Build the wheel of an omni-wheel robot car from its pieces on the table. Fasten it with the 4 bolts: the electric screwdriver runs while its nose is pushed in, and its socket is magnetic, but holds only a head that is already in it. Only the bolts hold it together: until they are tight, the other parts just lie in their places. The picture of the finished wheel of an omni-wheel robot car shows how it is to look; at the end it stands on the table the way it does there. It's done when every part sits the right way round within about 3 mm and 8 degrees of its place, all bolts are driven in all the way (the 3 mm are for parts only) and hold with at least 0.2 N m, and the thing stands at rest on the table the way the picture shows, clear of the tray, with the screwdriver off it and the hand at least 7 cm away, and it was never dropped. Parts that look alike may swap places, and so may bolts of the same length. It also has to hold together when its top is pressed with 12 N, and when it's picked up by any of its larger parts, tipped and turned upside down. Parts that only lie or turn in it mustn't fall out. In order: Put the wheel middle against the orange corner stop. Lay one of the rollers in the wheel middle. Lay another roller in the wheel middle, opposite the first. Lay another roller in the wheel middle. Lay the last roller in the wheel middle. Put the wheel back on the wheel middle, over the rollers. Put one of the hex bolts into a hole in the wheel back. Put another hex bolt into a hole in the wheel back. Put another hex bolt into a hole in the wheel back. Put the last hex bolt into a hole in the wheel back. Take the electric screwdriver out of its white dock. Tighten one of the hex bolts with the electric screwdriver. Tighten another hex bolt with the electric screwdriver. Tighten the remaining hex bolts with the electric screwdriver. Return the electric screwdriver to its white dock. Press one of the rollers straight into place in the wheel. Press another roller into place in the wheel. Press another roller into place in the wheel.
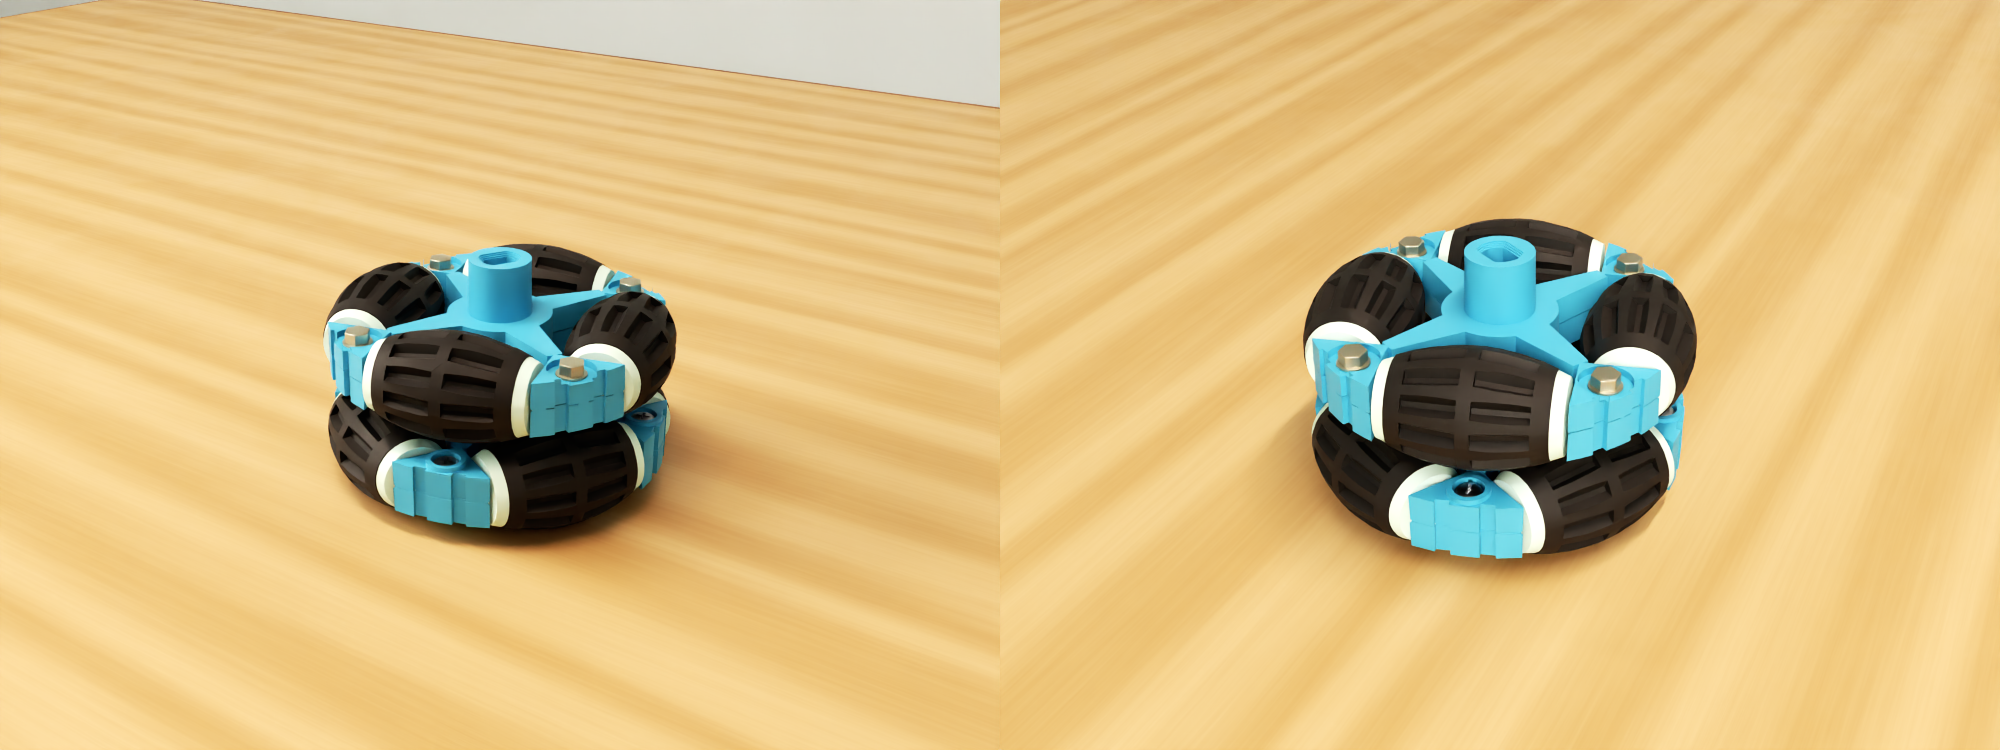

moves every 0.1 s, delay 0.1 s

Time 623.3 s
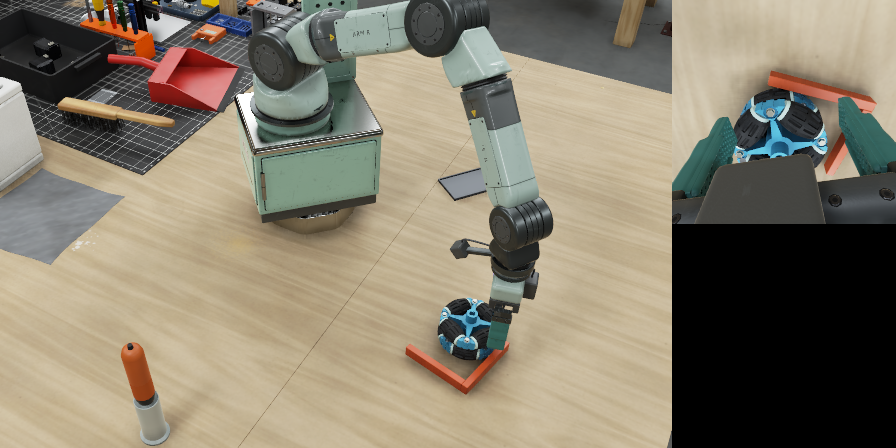C541 R569754469500600500471500404094e541636518

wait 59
R501497499500501500500
R503491495499504501500
R507487489498509503500
R515488480497516505500
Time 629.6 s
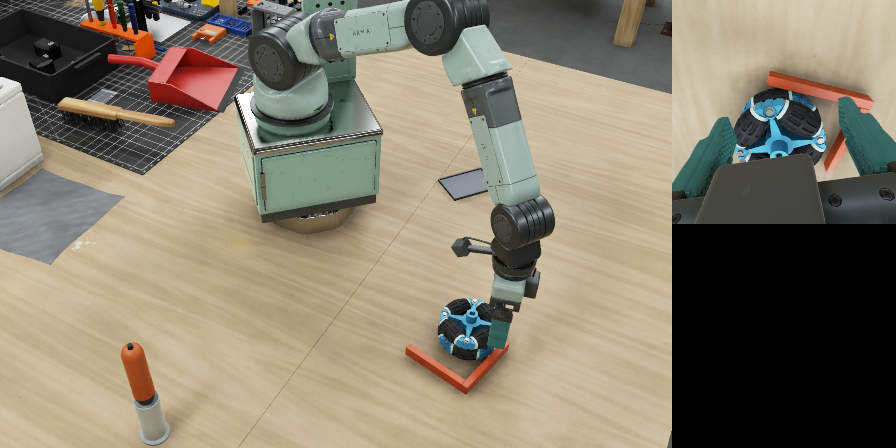C541 R569752468499600500469499405094e541635518

R521489471495522506500
R523488466493526507500
R522488465491527506500
R520488467490528506500
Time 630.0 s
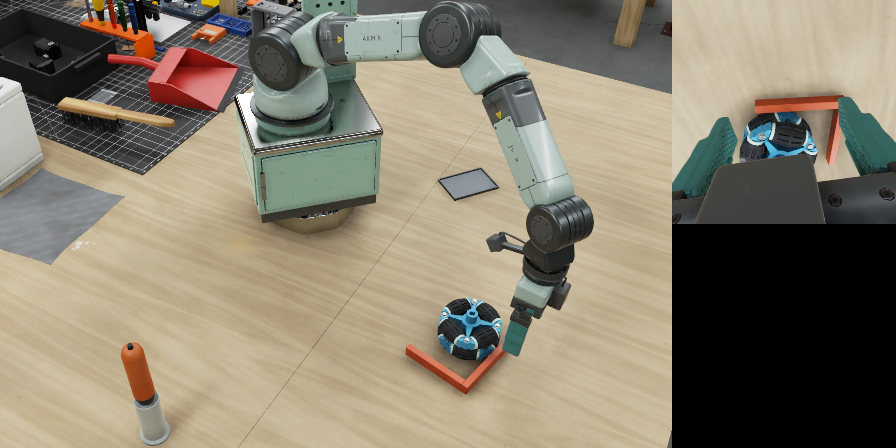C541 R577746457490599494443489419094e548645520

R516490472490527505500
R512492479489527505500
R506495484488528504500
R500498489487527503500
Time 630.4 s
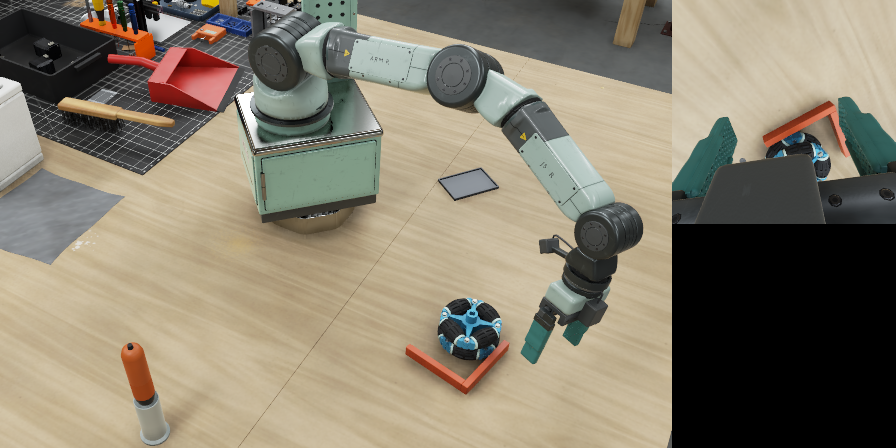C541 R584742445477596487417474451094e551663516

R495500494486526503500
R492500500485526503500
R487500504485525502500
R483502508484525502500
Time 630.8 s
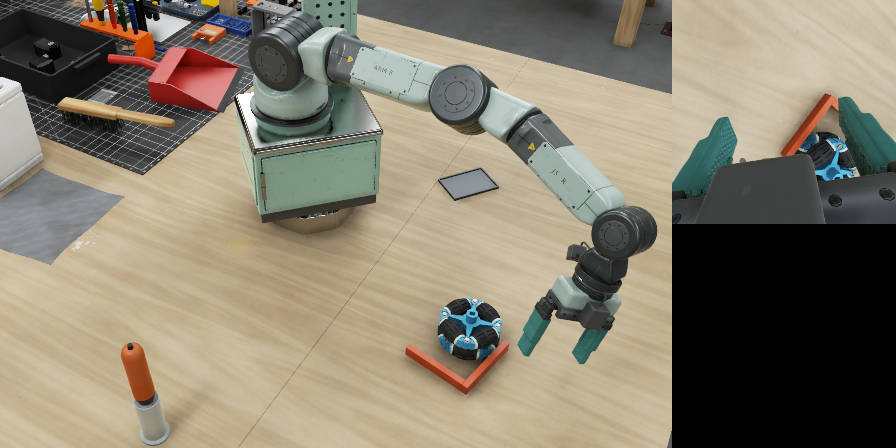C541 R583742442467592480408464487094e552670517

R477504512484524502500e519492533
R468507518483524501500
R461508522483523500500
R457510524483521500500
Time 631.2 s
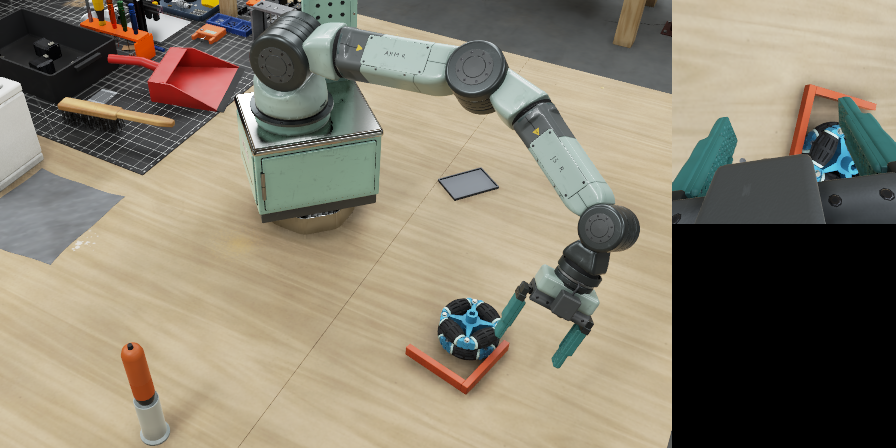C541 R572743448455585472413465535094e560666530

R456511526482520500500
R456512529482519500500
R459514529483518500500
R469519522487513500500
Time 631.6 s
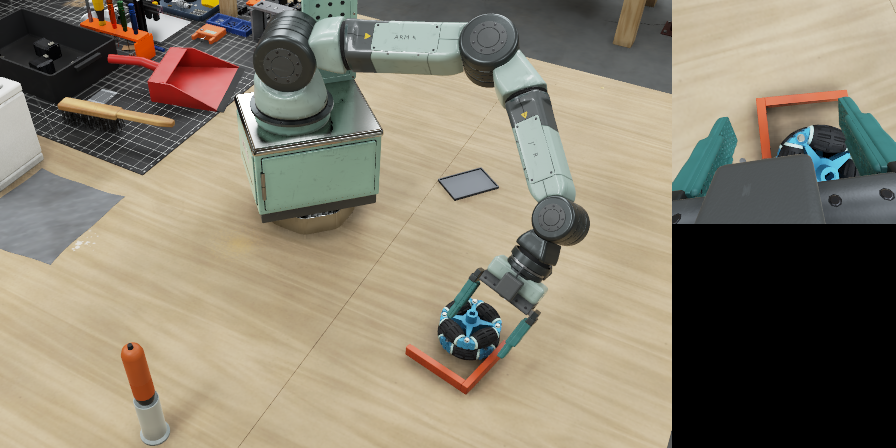C541 R554748459446577466429479567094e566665549

R480524515491509500500e505524518
R492522507
R498516502
hold
